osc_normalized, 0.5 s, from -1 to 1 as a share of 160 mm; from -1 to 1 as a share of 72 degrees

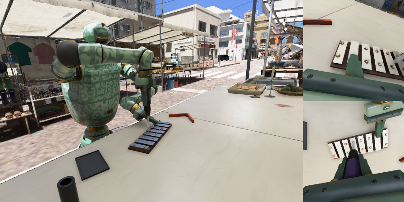R 532 -155 181, 0 0 -100, 1 100 0, 29. L 511 -34 33, 88 0 -47, 0 -100 1, 0. Base. Camera 874 -787 374, -43 87 -25, 90 44 -5

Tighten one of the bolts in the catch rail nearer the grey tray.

[-0.061, 0.003, -0.006, 0.000, 0.000, 0.000, 0.66, 0.000, 0.000, 0.000, 0.000, 0.000, 0.000, 1.00, 0.000, 0.000, 0.000]
